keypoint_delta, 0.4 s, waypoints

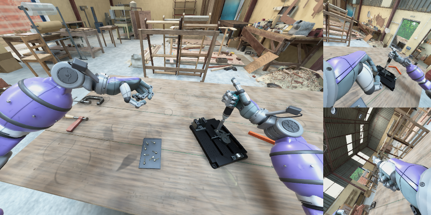R 232 252 355, -97 -14 18, 19 -3 98, 0, tips 65 95 80, 22 34 63, 5 32 61, -12 31 58. L -42 228 277, 70 57 -42, -54 4 -84, 5, tips 17 -32 106, 18 -62 107, 6 -43 74, -10 -40 66. Base. Head 10 42. Camera 514, 0 67 74, 100 0 0

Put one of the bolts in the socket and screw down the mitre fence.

R500505498500501501500501501t499500500i500503497m501504496r500503497 L499501500505497503500497496t500500500i500500500m500500500r500500500 B500500500 E499500
